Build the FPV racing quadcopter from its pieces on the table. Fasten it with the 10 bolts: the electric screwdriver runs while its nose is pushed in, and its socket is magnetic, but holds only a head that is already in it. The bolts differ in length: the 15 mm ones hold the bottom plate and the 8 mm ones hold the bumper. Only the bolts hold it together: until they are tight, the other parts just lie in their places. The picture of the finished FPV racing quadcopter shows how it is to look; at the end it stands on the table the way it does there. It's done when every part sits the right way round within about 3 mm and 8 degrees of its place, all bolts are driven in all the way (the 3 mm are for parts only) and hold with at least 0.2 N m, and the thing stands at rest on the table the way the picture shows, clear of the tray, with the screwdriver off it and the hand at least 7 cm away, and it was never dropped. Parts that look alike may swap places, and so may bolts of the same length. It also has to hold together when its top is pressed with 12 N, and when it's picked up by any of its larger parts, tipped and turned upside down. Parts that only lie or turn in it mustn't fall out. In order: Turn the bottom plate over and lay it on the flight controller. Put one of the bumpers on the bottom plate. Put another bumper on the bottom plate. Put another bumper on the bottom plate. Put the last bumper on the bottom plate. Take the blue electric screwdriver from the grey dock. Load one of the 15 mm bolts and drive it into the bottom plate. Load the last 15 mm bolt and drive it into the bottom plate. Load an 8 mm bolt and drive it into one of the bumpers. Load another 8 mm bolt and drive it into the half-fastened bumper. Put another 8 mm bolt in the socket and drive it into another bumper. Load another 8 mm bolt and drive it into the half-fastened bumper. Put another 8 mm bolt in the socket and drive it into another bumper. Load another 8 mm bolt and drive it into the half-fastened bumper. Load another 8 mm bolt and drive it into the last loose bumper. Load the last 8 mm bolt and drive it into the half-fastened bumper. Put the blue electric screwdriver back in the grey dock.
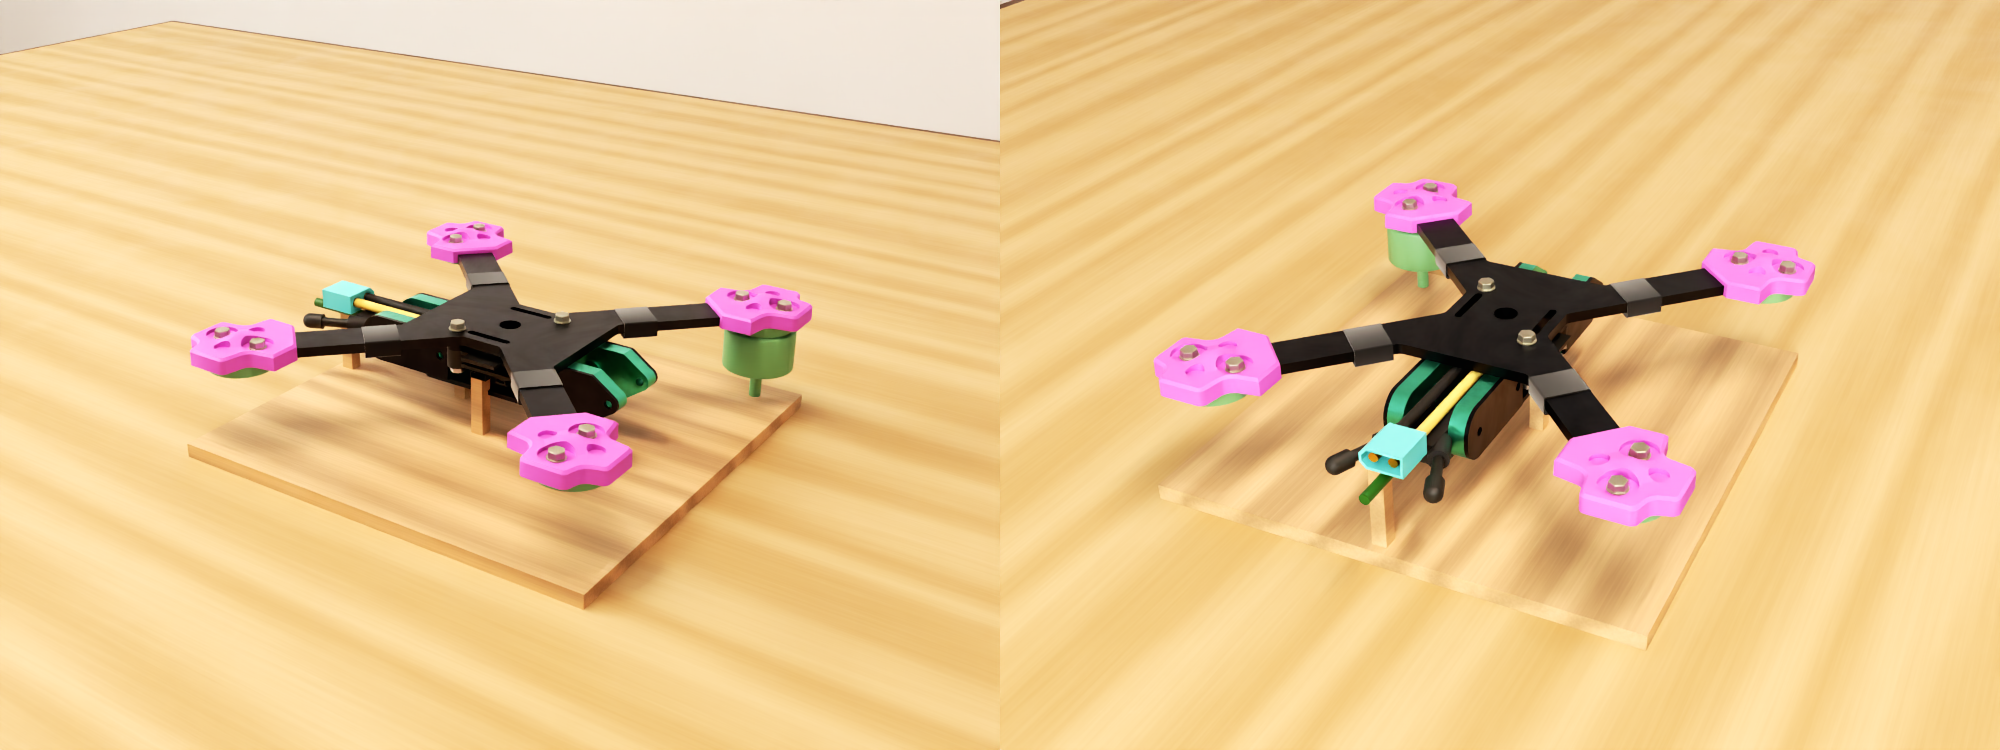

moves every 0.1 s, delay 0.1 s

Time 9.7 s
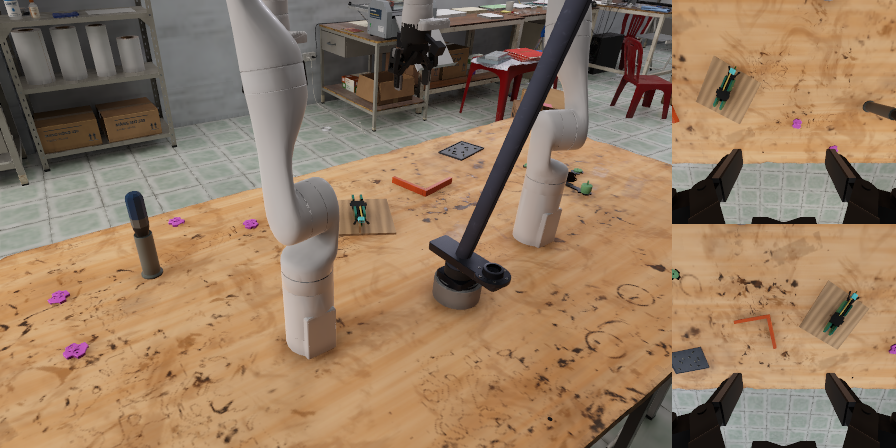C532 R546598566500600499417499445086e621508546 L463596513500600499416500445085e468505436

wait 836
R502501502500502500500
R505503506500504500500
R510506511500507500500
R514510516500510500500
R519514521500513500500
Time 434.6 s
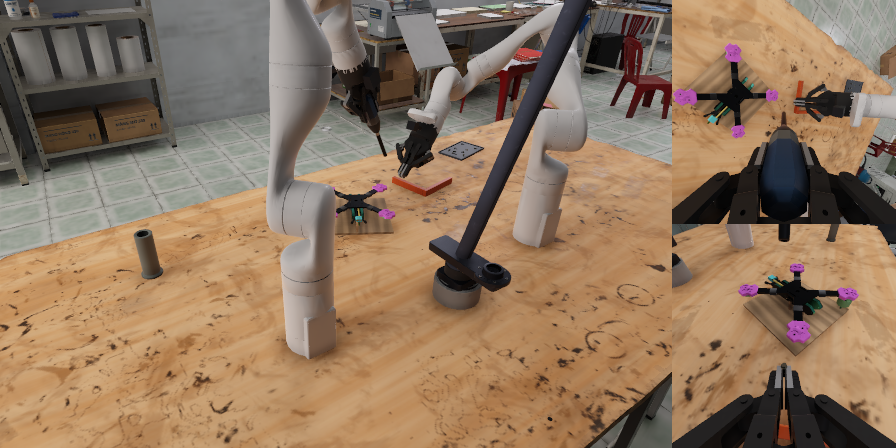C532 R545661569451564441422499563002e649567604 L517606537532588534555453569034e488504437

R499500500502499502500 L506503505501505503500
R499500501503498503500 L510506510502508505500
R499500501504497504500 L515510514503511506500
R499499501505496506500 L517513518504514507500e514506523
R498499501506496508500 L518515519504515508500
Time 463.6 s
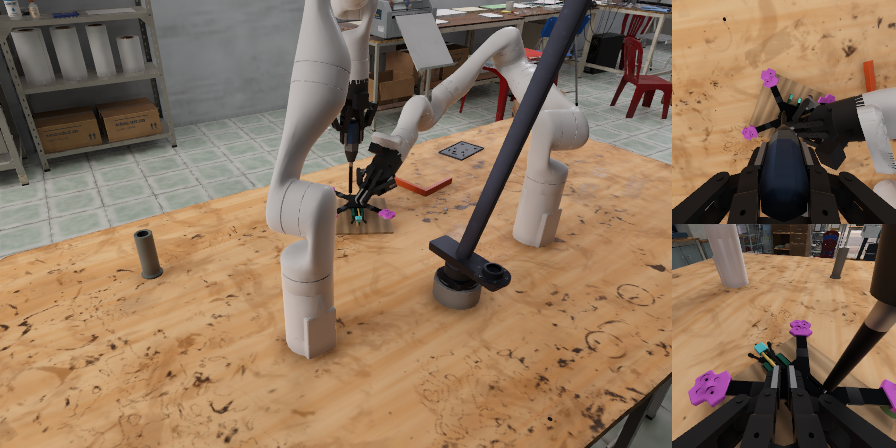C532 R513663532445550433422500563008e620584613 L506624540499600500591501542034e501515468

hold
hold
hold
hold
hold
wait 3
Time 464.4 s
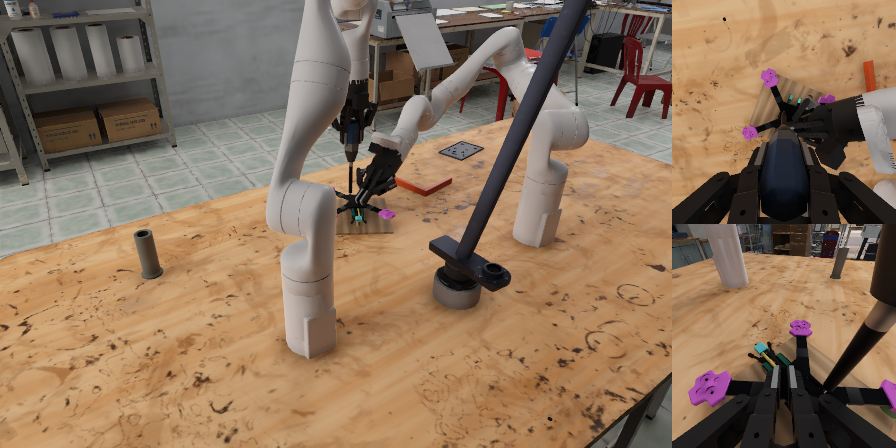C532 R513663532445550433422500563008e620584613 L506624540499600500591501542034e501515468

hold
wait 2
L500499501
L501499502500500501500
L501499502
L501499501
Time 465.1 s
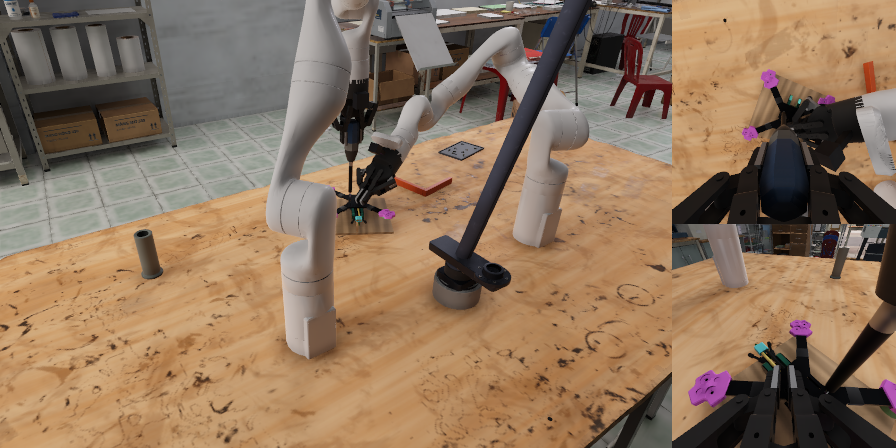C532 R513663532445550433422500563008e620584613 L506624541499600500591501542034e501516468

hold
hold
hold
hold
hold
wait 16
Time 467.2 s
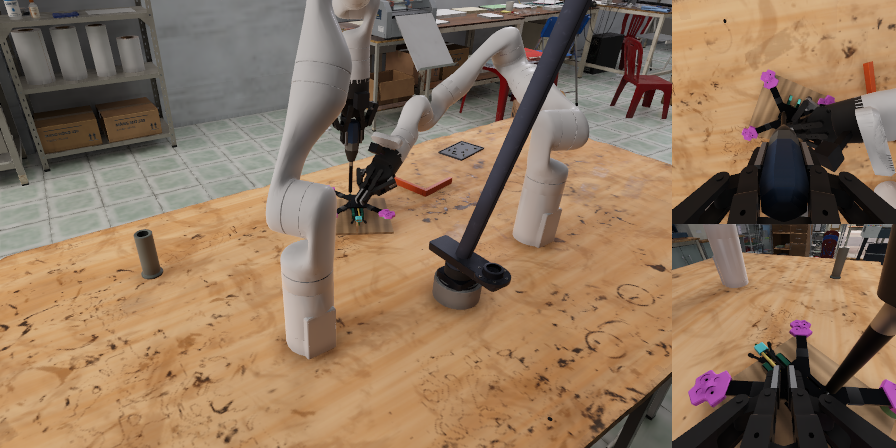C532 R513663532445550433422500563008e620584613 L506624541498600500591502542034e502516468

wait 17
L500499499
hold
hold
hold
hold
hold
hold
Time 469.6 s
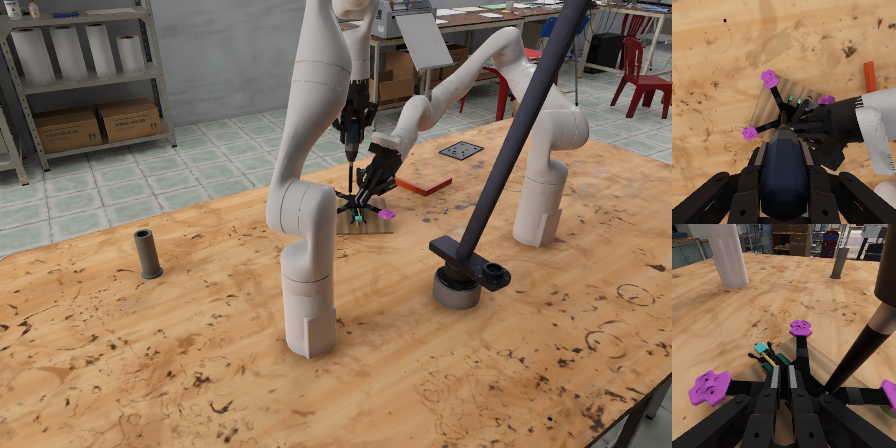C532 R513663532445550433422500563008e620584613 L506624541498600500591502542034e502516468

hold
hold
hold
hold
hold
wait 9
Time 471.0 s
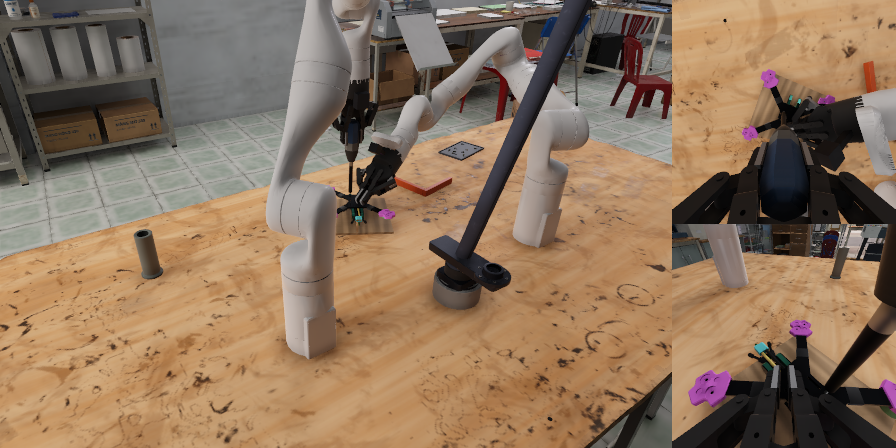C532 R513663532445550433422500563008e620584613 L506624541498600500591502542034e502516468

hold
hold
hold
hold
hold
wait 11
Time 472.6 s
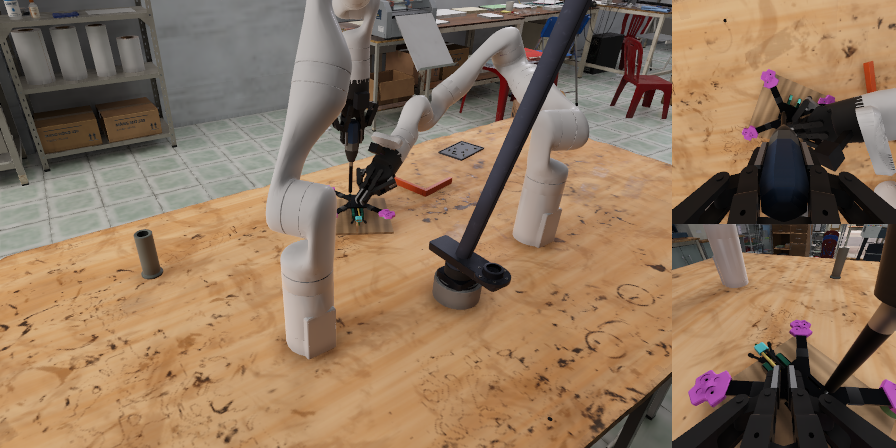C532 R513663532445550433422500563008e620584613 L506624541498600500591502542034e502516468

hold
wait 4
L500500500
hold
L500501500
L500501500
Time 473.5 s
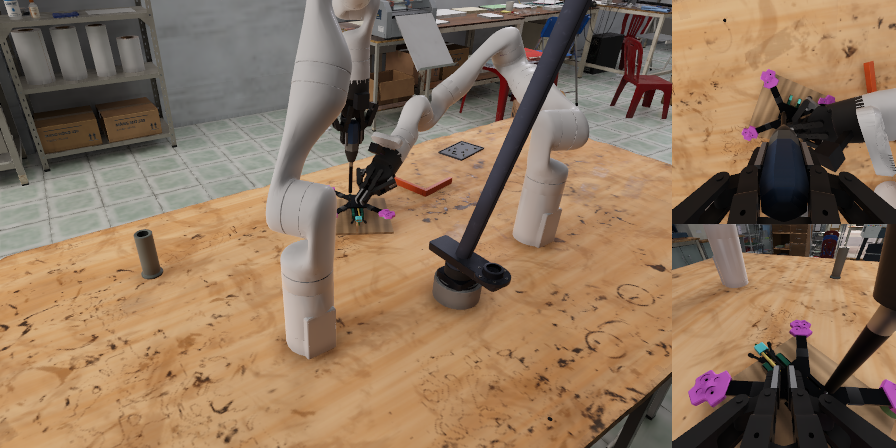C532 R513663532445550433422500563008e620584613 L506624541498600500591501542034e502516468

hold
L500501500
L500501500
L500502500
L500501500
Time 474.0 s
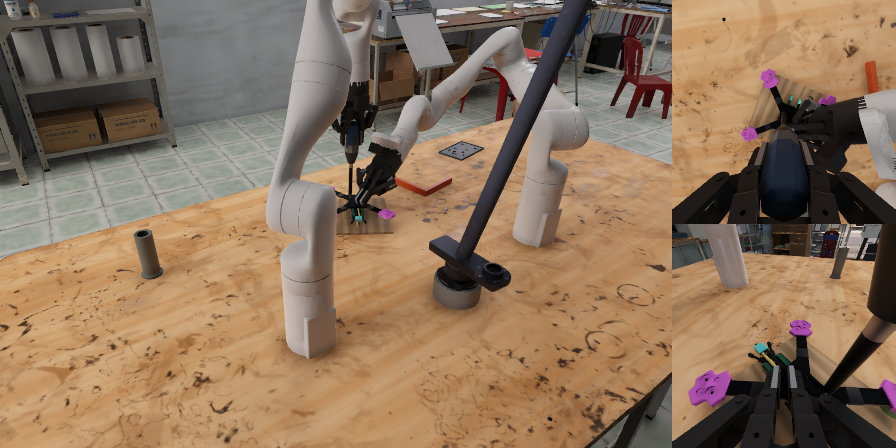C532 R513663532445550433422500563008e620584613 L506626541498600500591502542034e502516469

L500501500
hold
L500500500
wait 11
L500501500
L500504500
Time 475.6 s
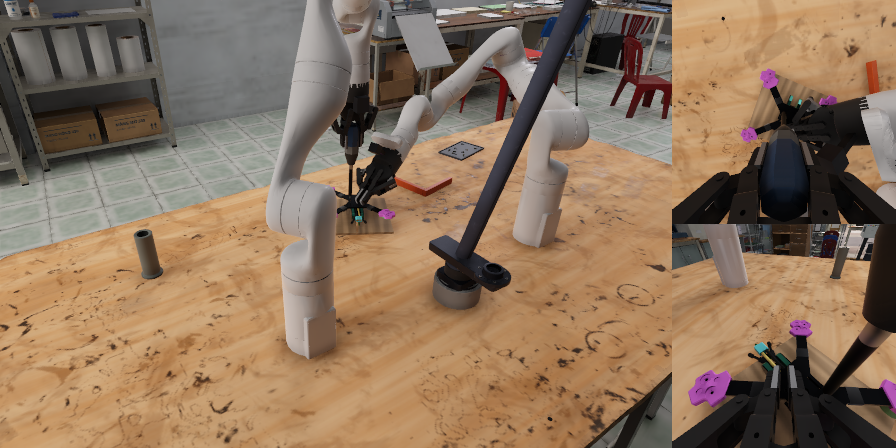C532 R513663532445550433422500563008e620584613 L506626541498600500591502542034e502516469

L500505500
L500505500
L500506500
L500506500
hold
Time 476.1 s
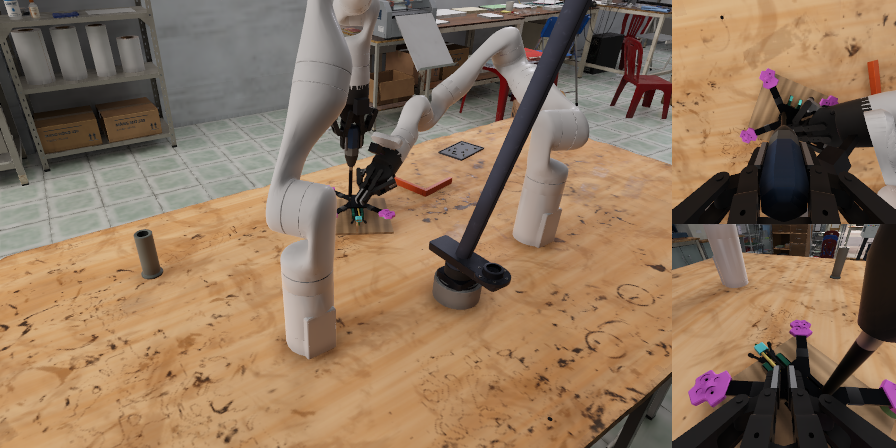C532 R513663532445550433422500563008e620584613 L506628541498600499591502542034e502516469

hold
L500505499
L500506499
hold
L500506500
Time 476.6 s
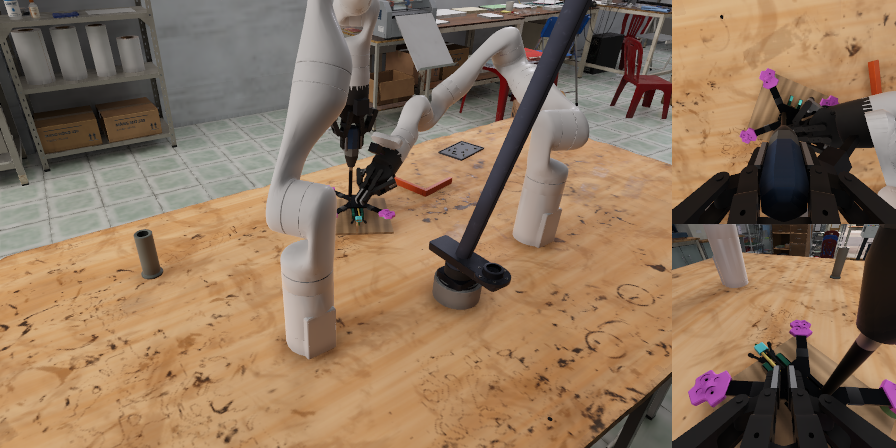C532 R513663532445550433422500563008e620584613 L506628541498600499591502542034e502516469

hold
L500506499
hold
L500506500
L500506500
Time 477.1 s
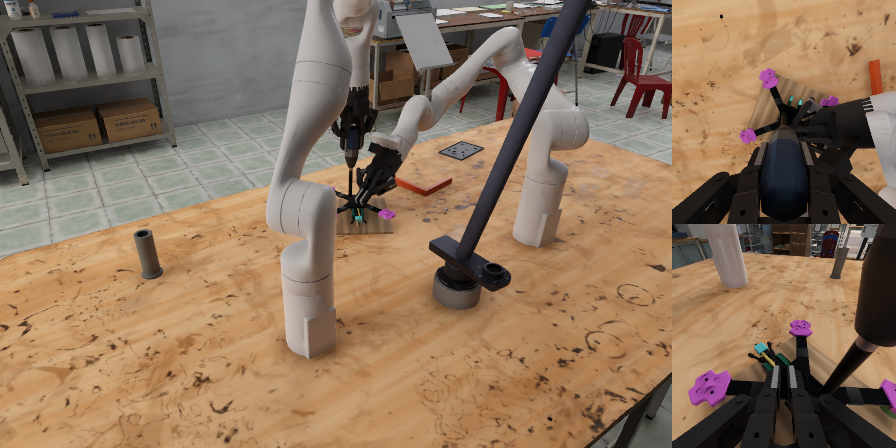C532 R513663532445550433422500563008e620584613 L506628541498600499591502542034e502517470

hold
hold
hold
L500506500
hold
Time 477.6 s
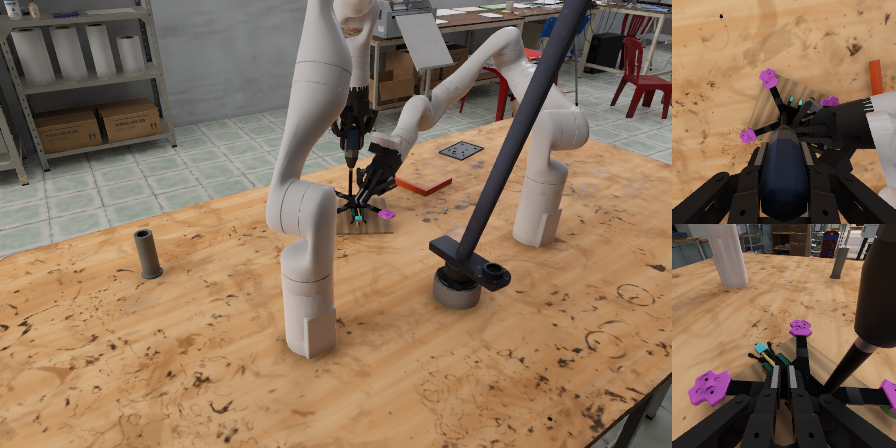C532 R513663532445550433422500563008e620584613 L506628541498600499591502542034e502517470

hold
L500506499
hold
hold
L500506500
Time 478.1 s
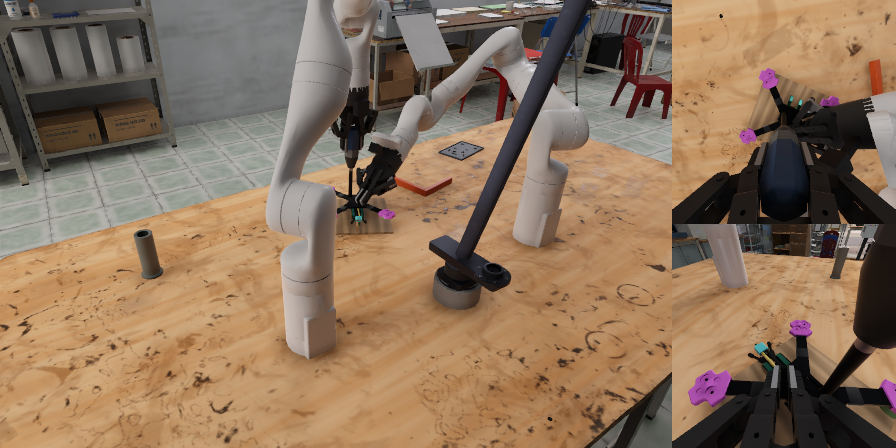C532 R513663532445550433422500563008e620584613 L506629541498600499591502542034e502517470

hold
hold
hold
L500506499
hold
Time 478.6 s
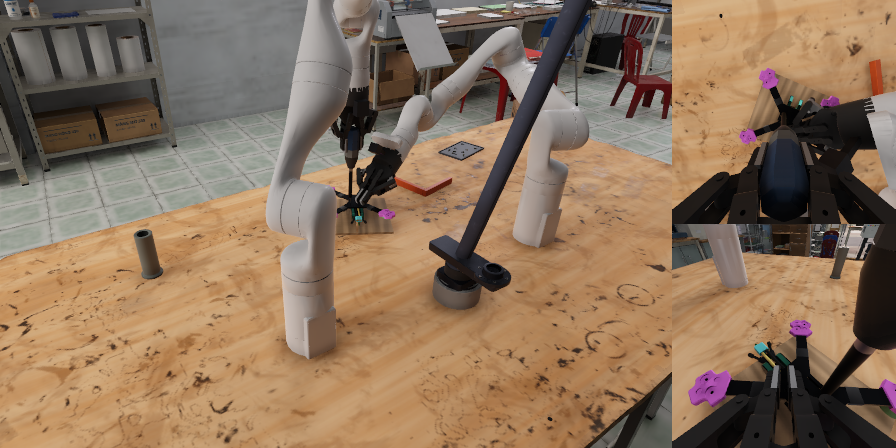C532 R513663532445550433422500563008e620584613 L506629541498600499591502542034e502517470

hold
hold
L500506500
hold
hold
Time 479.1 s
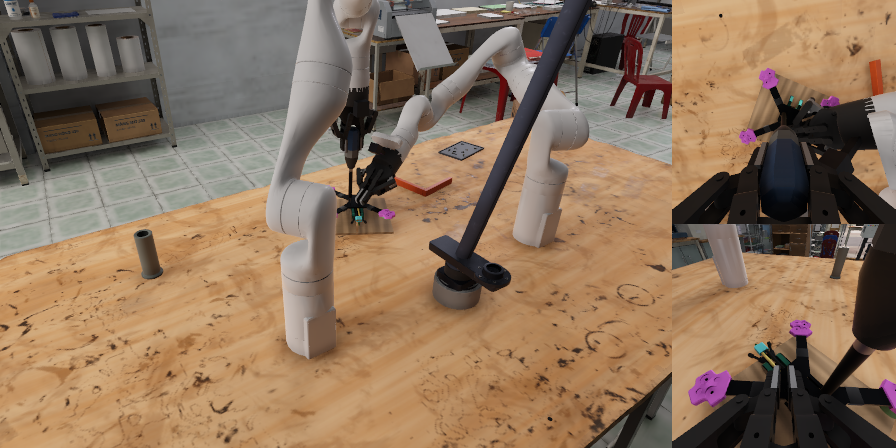C532 R513663532445550433422500563008e620584613 L506629541498600499591502542034e502517470

hold
L500506499
hold
hold
hold
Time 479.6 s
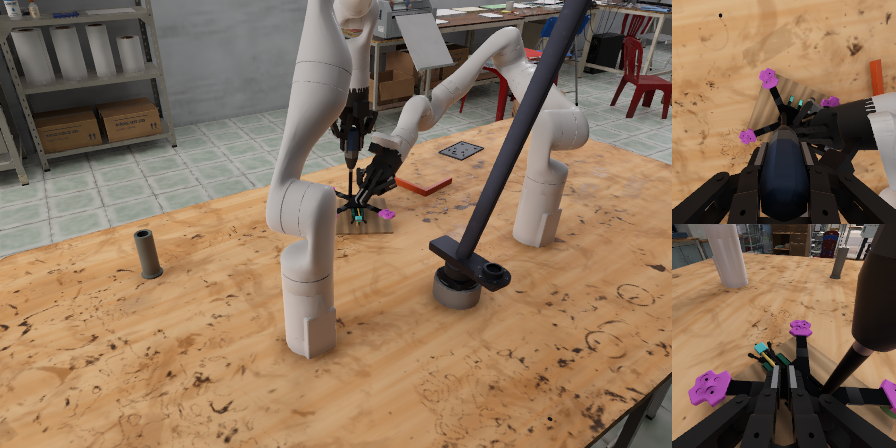C532 R513663532445550433422500563008e620584613 L506629541498600499591502542034e502517470

hold
hold
hold
hold
L500506500
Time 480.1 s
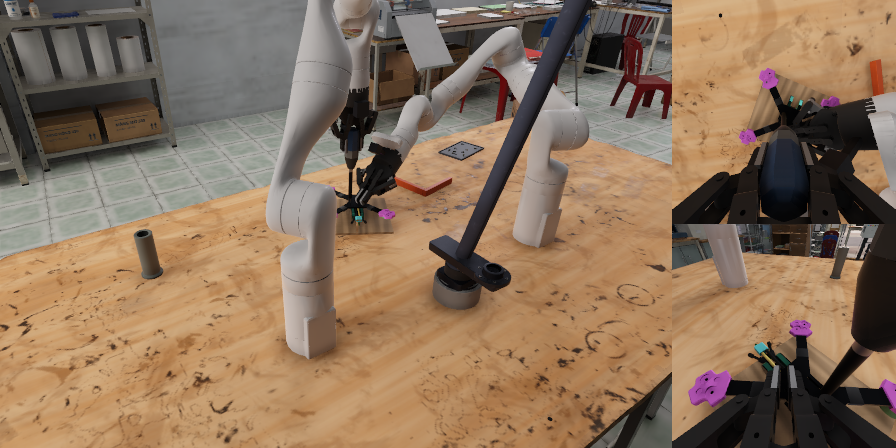C532 R513663532445550433422500563008e620584613 L506629541498600499591502542034e502517470

hold
hold
hold
hold
hold
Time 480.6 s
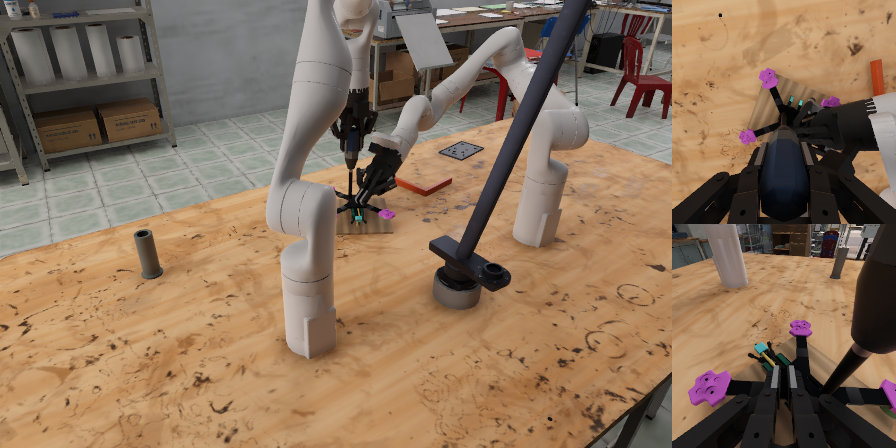C532 R513663532445550433422500563008e620584613 L506630541498600499591502542034e502517470

hold
hold
hold
hold
Le468499507
Le468499507
Le468499507
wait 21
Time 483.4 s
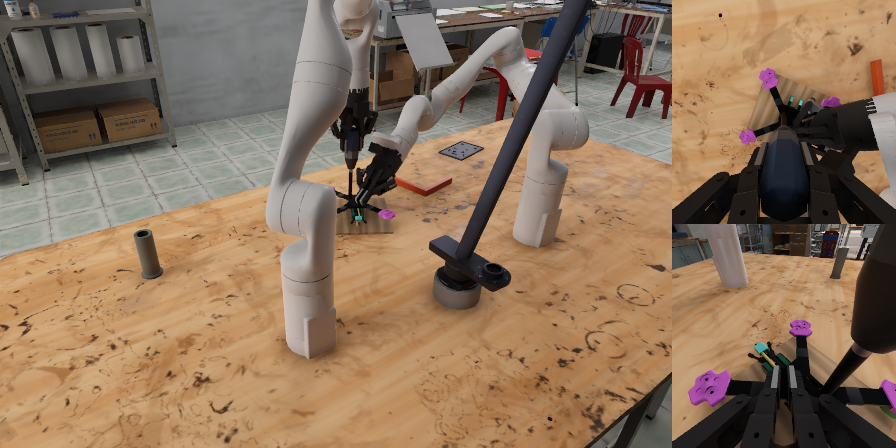C532 R513663532445550433422500563008e620584613 L506629541498600499591502542034e502517470

hold
hold
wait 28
L499504499
L499502499
L499500499
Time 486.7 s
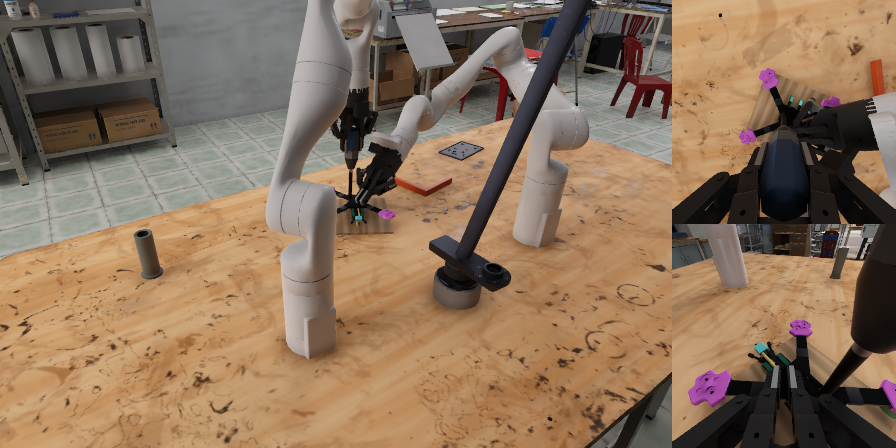C532 R513663532445550433422500563008e620584613 L506629541498600499591502542034e502517470

L499499500
L499496500
L499493500
R501502500 L499487500
R501500501 L500483500
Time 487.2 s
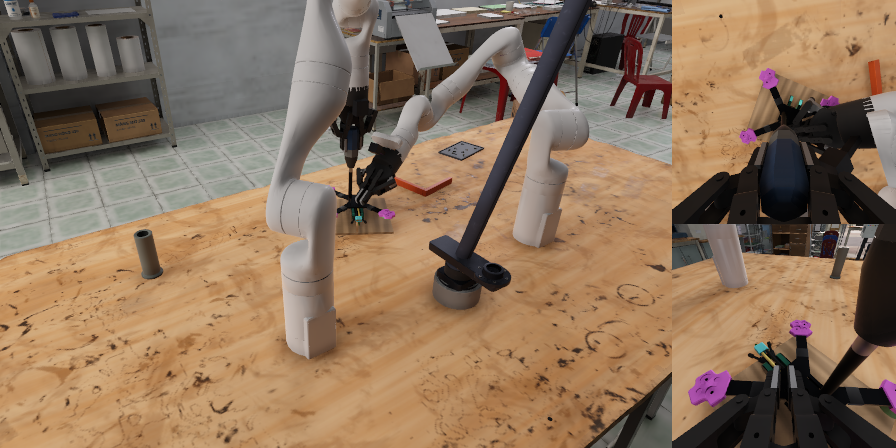C532 R513663532445550433422500563008e620584613 L506628541499600500591501542034e502516469

R502497503500501499500 L501486500
R504493507500502497500 L500487499
R508490512500502494500 L500488500
R512490519499504491500 L500492500
R517490527499507487500 L500496501
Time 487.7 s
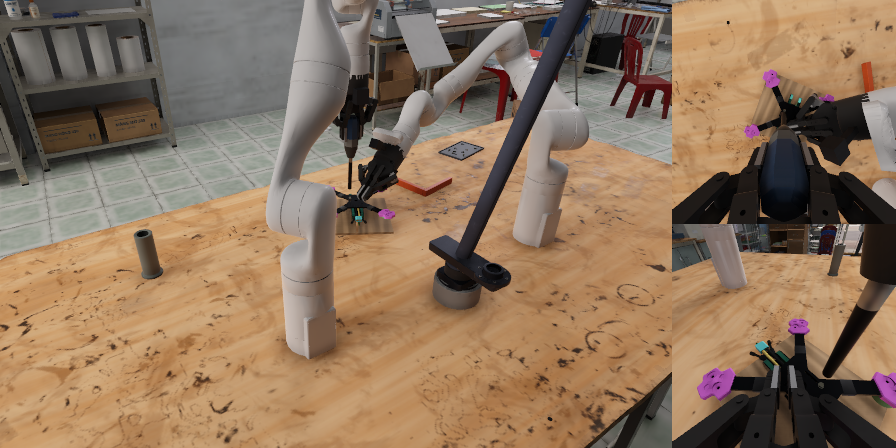C532 R515660535446552434424503565008e621578612 L506621541499600500591501542034e501515467

R521490533499508482500 L500498500
R524491539499509480500
R526495542499511478500
R528498542500512478500
R527500541501511480500
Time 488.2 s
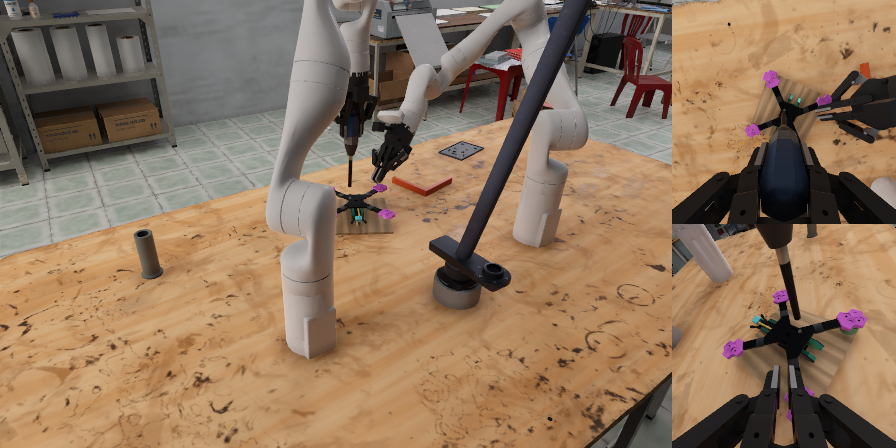C532 R526656553455567441440527576008e625554601 L506620541498600500591502542034e501515467

R528502541501512481500
R530502542501512481500
R532502543502512481500
R532502543502512482500
R532502541503513483500
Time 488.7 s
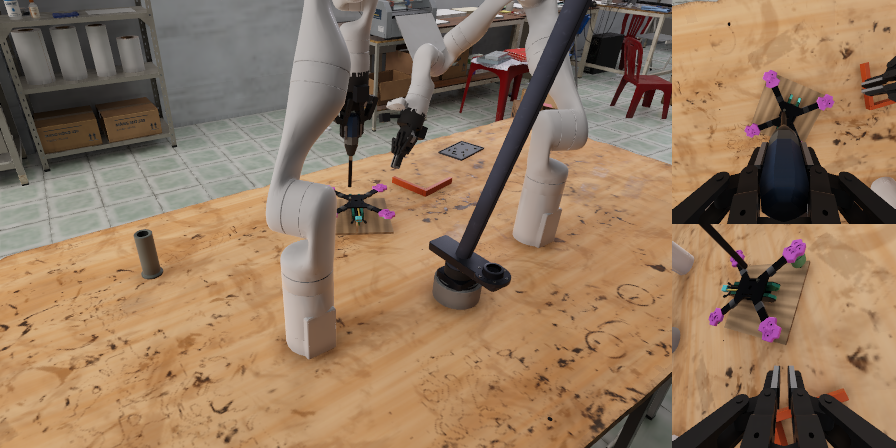C532 R542656576469582451471541587008e622540591 L506620541498600500591502542034e501515467

R532502539503513484500
R532501538504512485500
R533500540504512485500
R534499541505513485500
R536501541505513485500
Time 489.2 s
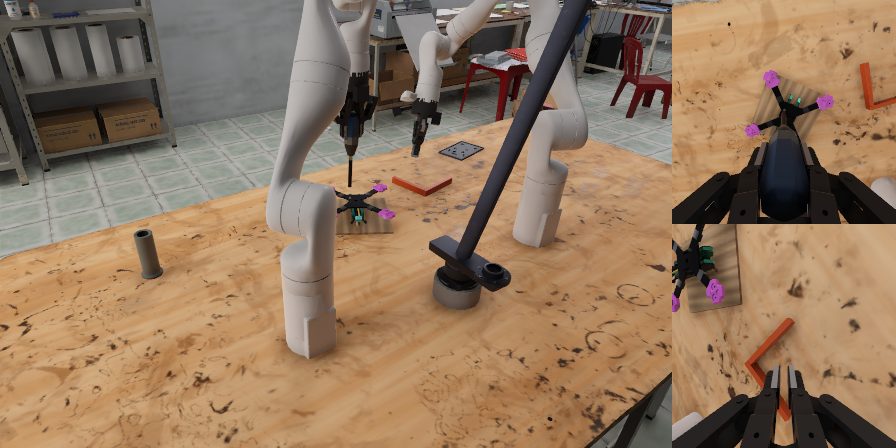C532 R559656597483591462504539592008e618535586 L506620541498600500591502542034e501515467

R536502541505513486500
R536504540506514486500
R535505538506513487500
R534506535506512488500
R535508535506512489500
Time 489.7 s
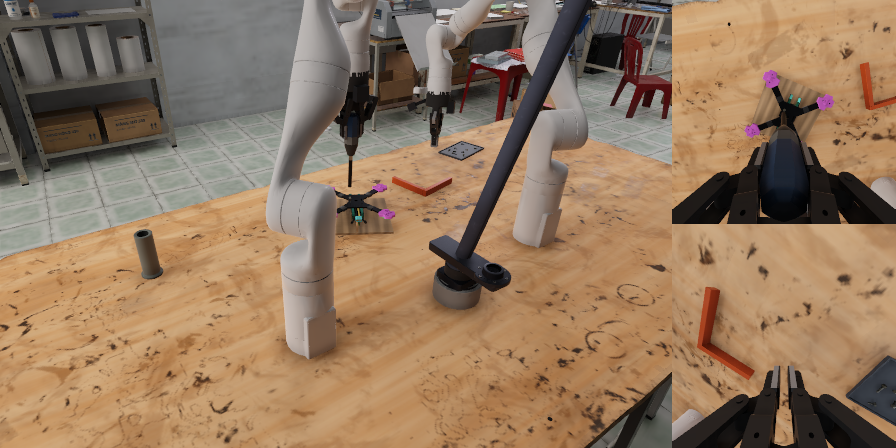C532 R577657619498596474536525590008e614535586 L506620541498600500591502542034e501515467

R534509536507512489500
R533512535507512490500
R529515530506510491500
R525517524505508492500
R519518517504506494500
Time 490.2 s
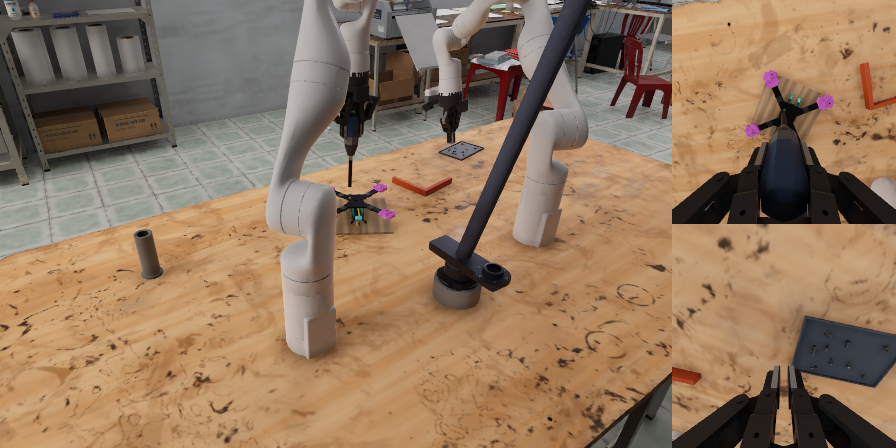C532 R595662637511598483558507581008e611540590 L506620541498600500591501542034e501515467

R512515512504504496500
R506512506
R501508502
R501507499
hold
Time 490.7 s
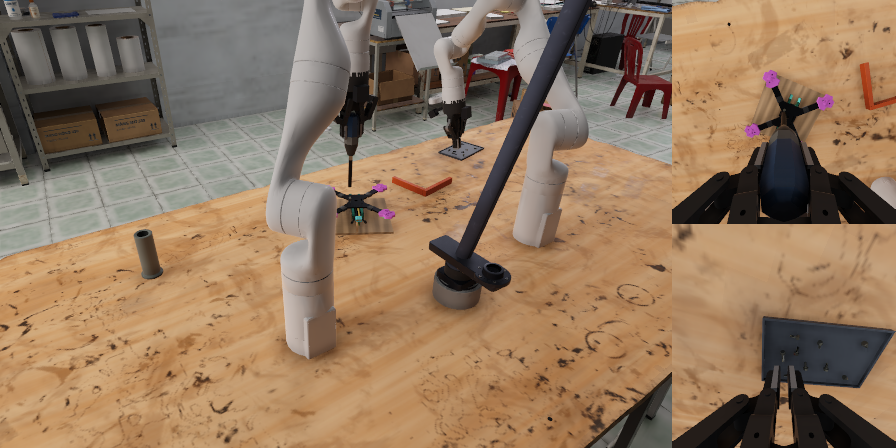C532 R601670643516598487563500578008e610544594 L506620541498600500591502542034e501515467

R500501499500501500500
hold
hold
hold
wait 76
R498500501499499498500
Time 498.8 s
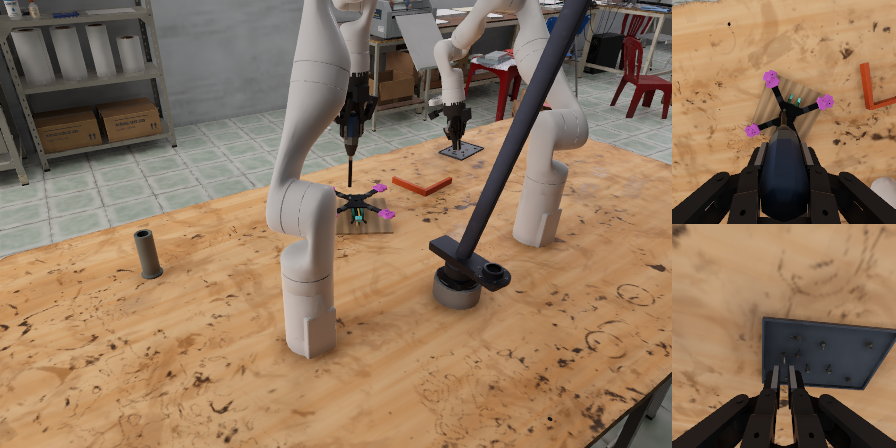C532 R601670642516598487564500577008e609545594 L506620541498600500591502542034e501515467

R497501502497499496503
R494502502493499493503
R496502503491499489492
R493502503490498488500
R493501503490498487500
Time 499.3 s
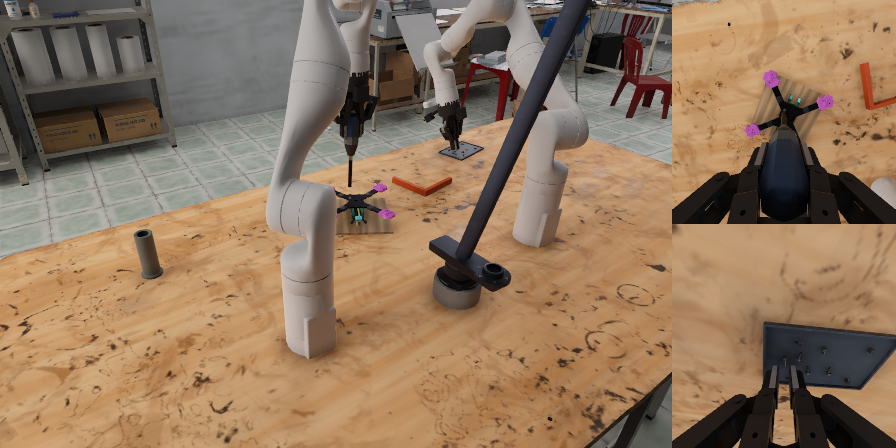C532 R599671643526594479562500578011e602553598 L506620541498600500591502542034e501515467

R495502502492499490500
R496504501495499494500
R501504501
R500504499
R502502499
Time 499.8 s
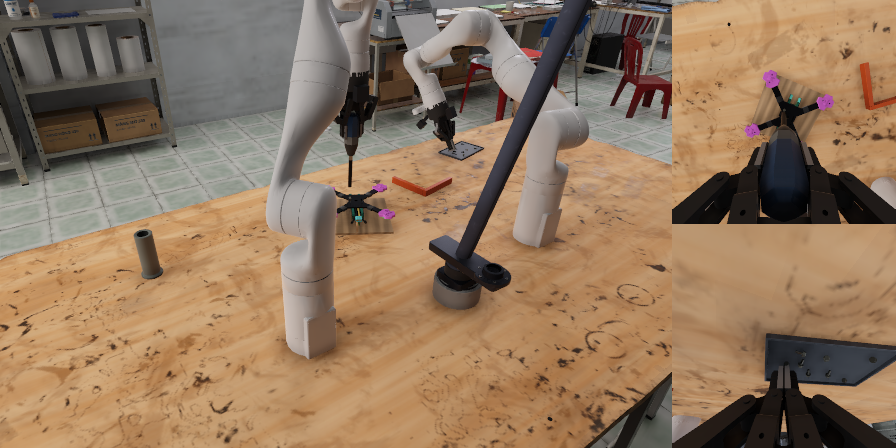C532 R597672644539587470561501579000e592568603 L506620541498600500591502542034e501515467

R503501498
R504500497
R504500497
R503500497
hold
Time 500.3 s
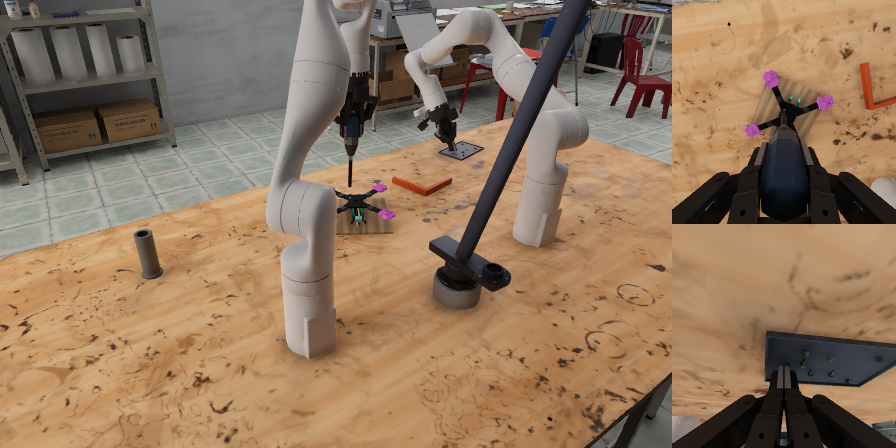C532 R598673643539587470561500579000e593566603 L506620541498600500591502542034e501515467

R501497499
R500494500
R500493501
R500494500
R501496500
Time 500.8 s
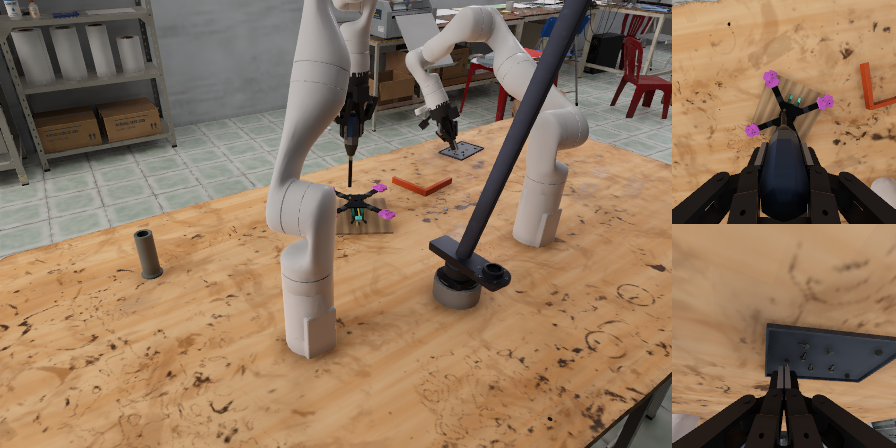C532 R599671642539587470561500579000e593565602 L506620541498600500591502542034e501515467

R500498500
hold
R500500500
hold
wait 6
R501500499501500501500
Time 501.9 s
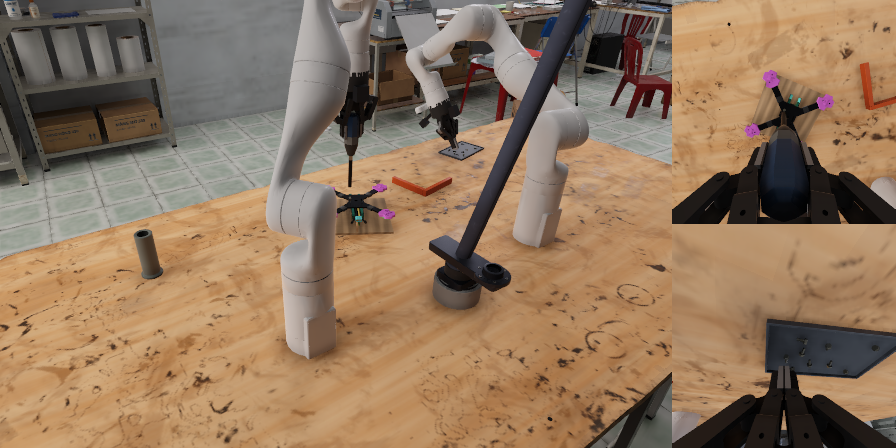C532 R599670642539587470561500579000e594564602 L506620541498600500591502542034e501515467

R502500499503500503514
R504500499504500505506
R505500499504500506509
R505500498505500506500
R503499498505500505500
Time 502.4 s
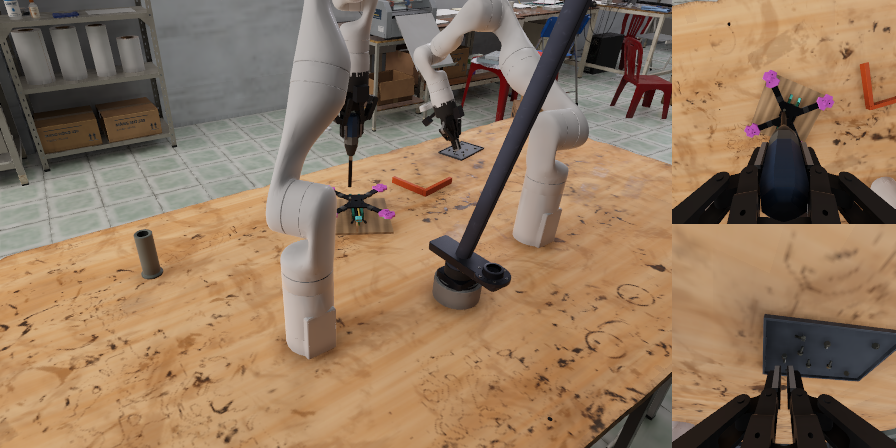C532 R601670642533591475561500579009e598558600 L506620541499600500591501542034e501515467

R503499499504500505500
R502500498503500504500
hold
R499500500
hold
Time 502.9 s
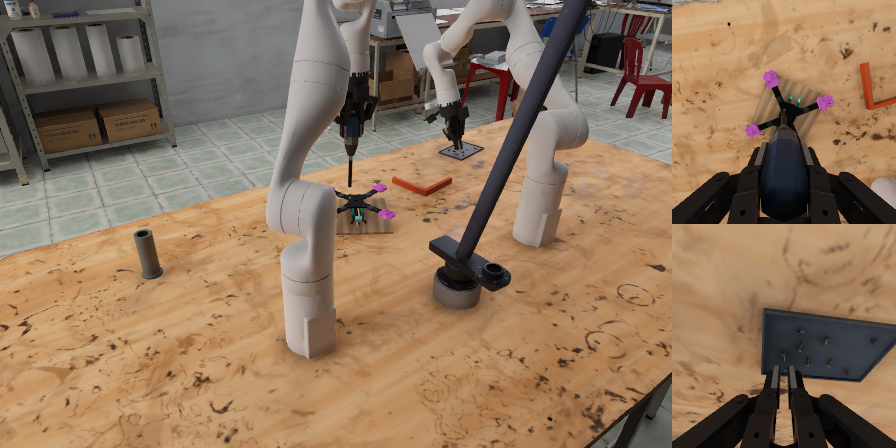C532 R602670641527594480561500579008e603550597 L506620541498600500591502542034e501515467

hold
hold
R500500500
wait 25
R500502499
R500504499
R500507499
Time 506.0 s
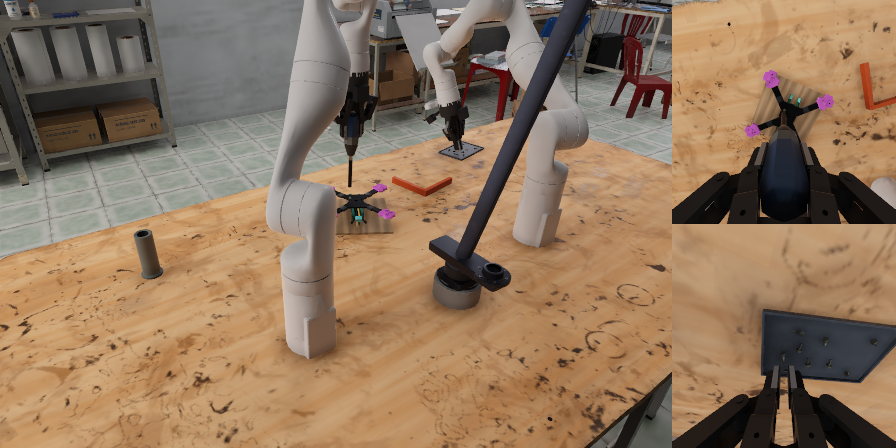C532 R602671641527594480561500579008e603550597 L506620541498600500591502542034e501515467

R500507499
R500507499
R500505500
R500504500
hold
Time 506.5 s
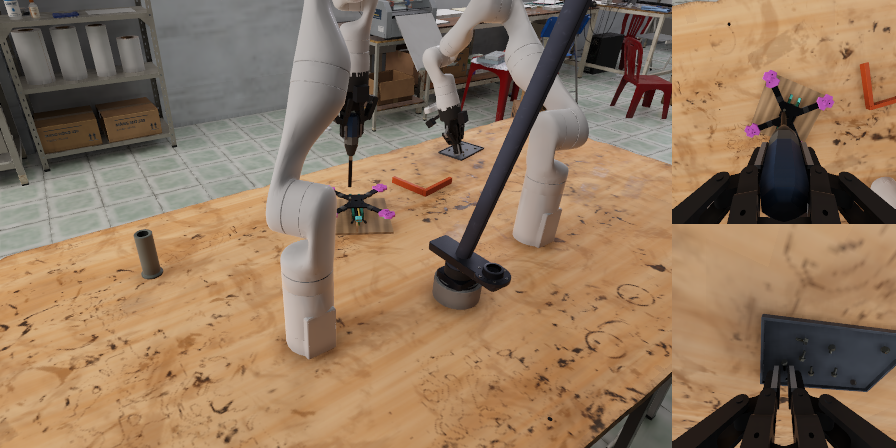C532 R602674641527594480561500579008e603552598 L506620541498600500591502542034e501515467

hold
hold
hold
hold
hold
hold
hold
hold
hold
hold
hold
hold
R500500500500500500495
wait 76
R500498500
R500495500
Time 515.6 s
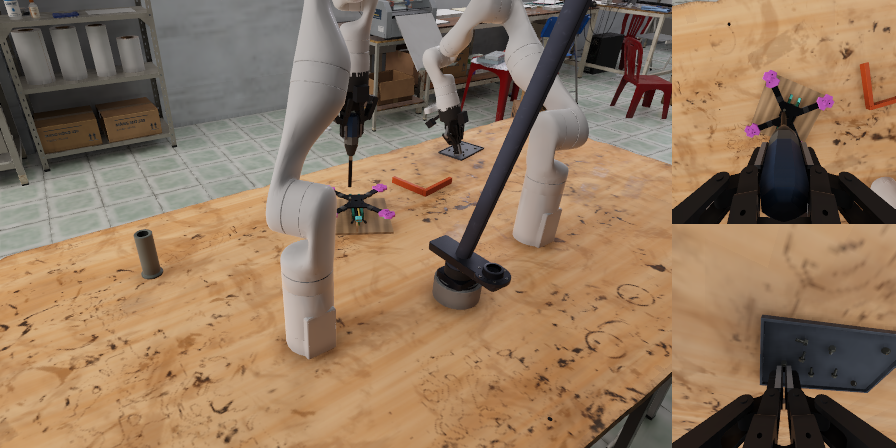C532 R602674641527594480561500579002e603552598 L506620541498600500591502542034e501515467

R498490499499499501500
R496486496498497503500 L501498500
R493482491497495505500 L502496500501498498500
R489481486496493507500 L504494499503496496500
R482482479494489510500 L504492498505493494500
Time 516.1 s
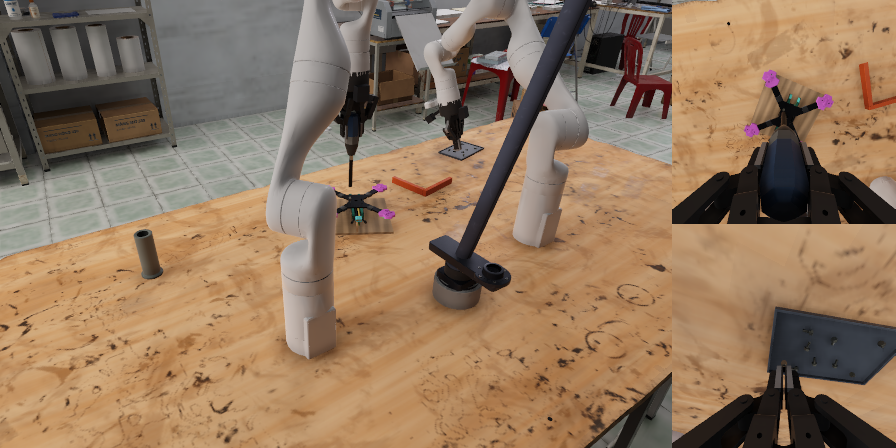C532 R600668639524595478557504582002e605548596 L507620541499600500590500543034e500515466

R478484474492485514500 L506490497506492493500
R473488469491483517500 L508487497508490491500
R473492465491482518500 L511485496508488489500
R470495461492480520500 L512483496508487487500
R469496460492479522500e529496498 L512483496508488487500
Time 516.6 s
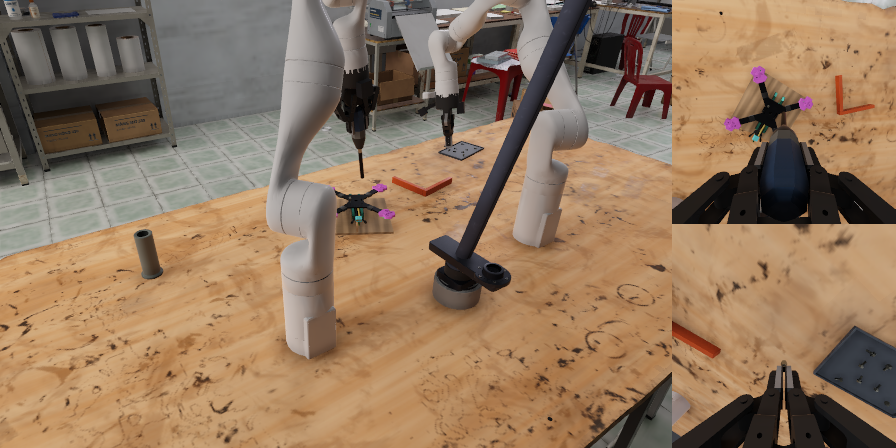C532 R588661624507595470529527592002e614541592 L511615539513598513581482556034e495509455

R468499459493480522500 L510483496508488487500
R467500459494481522500 L509485496507489488500
R465501460495481524500 L507488496505491490500
R466501461496481525500 L506491497504494492500
R468501463497482524500 L504494498503496495500
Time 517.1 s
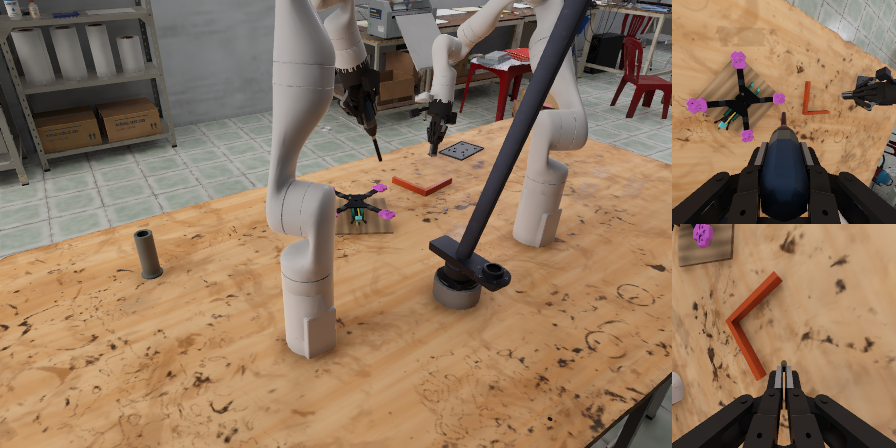C532 R571660603484589457480539590002e626540592 L516607537529591530561458567034e489504441

R468500463498483524500 L502495498501498497500
R468501462500484525500 L502498499
R468501461500484525500
R471501465501486523500
R476501470501489521500
